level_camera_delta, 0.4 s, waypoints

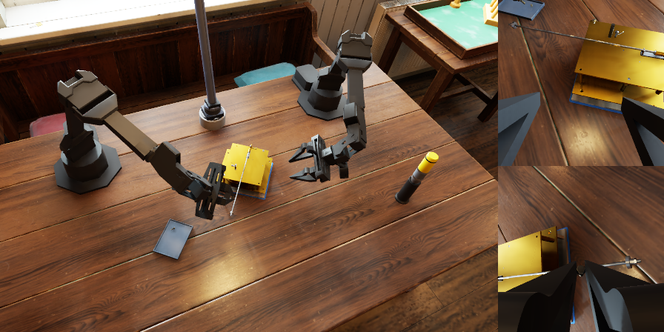R 11 872 571, 56 76 32, -21 51 -84, 6. L 198 850 666, -74 67 2, 3 0 100, 60. Camera 1001, 6 78 62, 100 -7 0

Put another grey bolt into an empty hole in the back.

R536490535478468479494 L500500500500500500500
